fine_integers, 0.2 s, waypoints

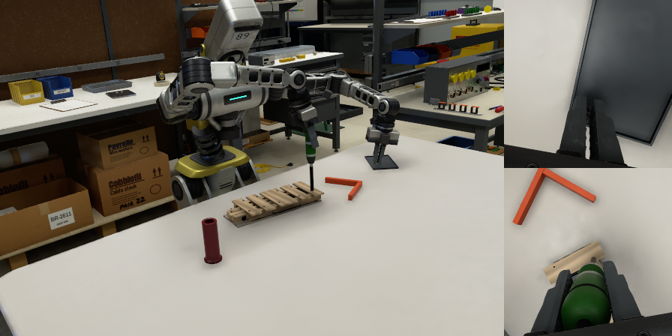R 417 46 967, 12 24 -96, 91 -42 0, 31. L 367 447 788, -11 -14 -98, 63 75 -18, 6. Base. Camera 1396 -961 1398, -74 58 -34, 63 77 -7
41717,4644,96687,-25112,-16029,-3438,3104,36657,44700,78800,-10487,-28865,2579,575,0,0,0

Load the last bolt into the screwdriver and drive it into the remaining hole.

41717,4643,95887,-25101,-16047,-3435,2112,36569,45415,78100,-10478,-28851,2577,18,13,-1,0
